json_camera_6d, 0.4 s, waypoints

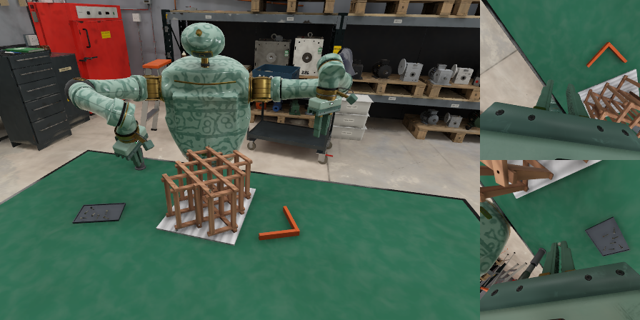R -345 4 938, -5 64 77, -34 71 -61, 6. L 276 -95 948, -2 88 47, -82 26 -51, 26. Base. Camera 628, 2 -88 -47
{"right": {"position": [-0.345, 0.004, 0.938], "rotation": [0.939, 0.294, -0.177, -0.339, 0.713, -0.614], "gripper": 0.006}, "left": {"position": [0.276, -0.095, 0.948], "rotation": [0.574, 0.390, -0.720, -0.819, 0.256, -0.514], "gripper": 0.026}, "base": [0.000, 0.000, 0.000]}

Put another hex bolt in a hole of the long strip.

{"right": {"position": [-0.285, -0.039, 0.958], "rotation": [0.965, -0.141, -0.219, -0.040, 0.750, -0.661], "gripper": 0.000}, "left": {"position": [0.276, -0.095, 0.948], "rotation": [0.574, 0.389, -0.721, -0.819, 0.256, -0.514], "gripper": 0.026}, "base": [0.000, 0.000, 0.000]}
